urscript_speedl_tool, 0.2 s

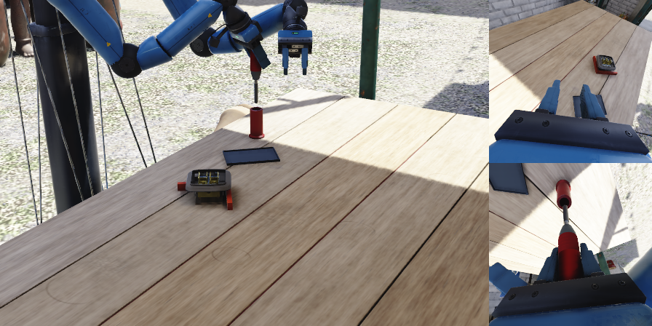R 37 511 1945, 44 87 22, -46 1 89, 38. L 128 501 1819, -5 56 -83, -100 -1 6, 40. Base. Camera 740, -1 39 92, 100 2 0

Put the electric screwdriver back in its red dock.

speedl(in_tool([0.001, 0.000, 0.007, 0.00, 0.00, 0.00]), a=5) # right
rq_move(179) # right
speedl(in_tool([0.000, 0.000, 0.000, 0.00, 0.00, 0.00]), a=5) # left
rq_move(146) # left
set_base([0.000, 0.000, 0.00])
